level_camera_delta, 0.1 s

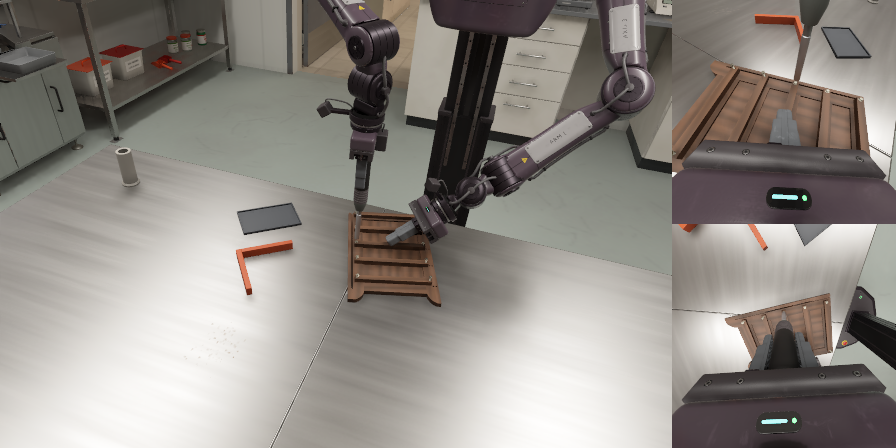R 77 532 871, -1 100 1, 17 -1 99, 31. L 162 696 868, -81 56 -15, -18 0 98, 0. Base. Camera 1490, 3 60 80, 100 -4 0

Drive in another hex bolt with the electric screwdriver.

R500493500500500500469 L503509502501500496500 B500500500
